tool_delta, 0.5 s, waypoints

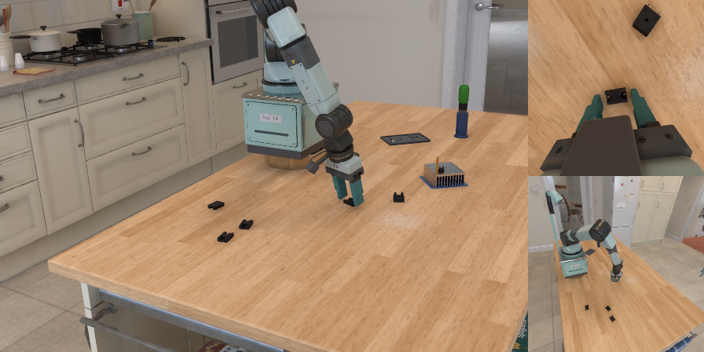R 202 620 1533, 20 97 15, 58 0 -82, 52. Camera 642, -1 34 94, 100 4 0

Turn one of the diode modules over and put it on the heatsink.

R500500504500472500500
